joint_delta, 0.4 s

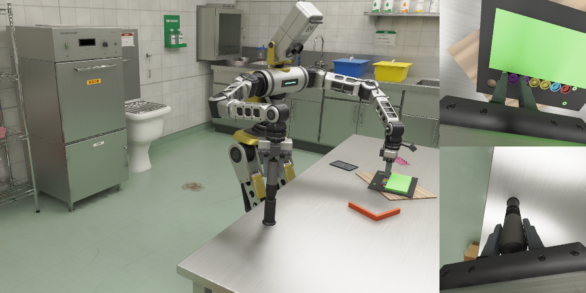R joints 70 66 -62 71 -101 97 -132, 467 -498 945, 0 -2 -100, 72 69 -1, 38. L joints 83 29 -113 65 -84 64 55, 537 212 790, -1 1 -100, 32 -95 -1, 20. Torso joints 409. Base. Camera 1276 -1446 1443, -72 63 -31, 65 76 2

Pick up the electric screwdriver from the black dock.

R499501502501503495499490 L498500500497500499497497 B500500500
